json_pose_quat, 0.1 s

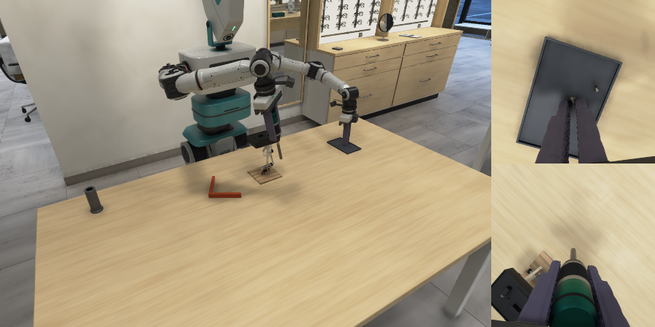R 556 -72 281, 2 23 -97, 49 -85 -19, 34. L 440 485 16, 5 2 -100, -38 92 0, 9. Base. Camera 1342 -708 784, -71 46 -53, 56 83 -3
{"right": {"position": [0.556, -0.072, 0.281], "rotation": [0.111, -0.961, -0.250, -0.038], "gripper": 0.034}, "left": {"position": [0.440, 0.485, 0.016], "rotation": [0.027, -0.196, 0.980, 0.005], "gripper": 0.009}, "base": [0.000, 0.000, 0.000]}

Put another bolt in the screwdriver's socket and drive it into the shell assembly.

{"right": {"position": [0.556, -0.071, 0.282], "gripper": 0.024}, "left": {"position": [0.439, 0.486, 0.016], "rotation": [0.027, -0.192, 0.981, 0.005], "gripper": 0.000}}
